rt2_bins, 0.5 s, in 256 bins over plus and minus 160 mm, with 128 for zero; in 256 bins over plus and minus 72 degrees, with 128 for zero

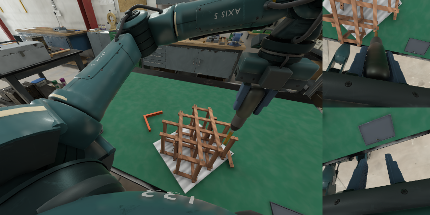R 399 -291 271, 0 1 -100, 17 -98 -1, 34. L 414 16 373, 0 0 -100, 26 -97 0, 34. Base. Head 37 40. Camera 98 50 566, 61 46 -65, 60 -80 0

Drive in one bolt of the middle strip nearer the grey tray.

0 128 128 128 128 128 128 176 128 128 128 128 128 128 255 127 129 128 128 128
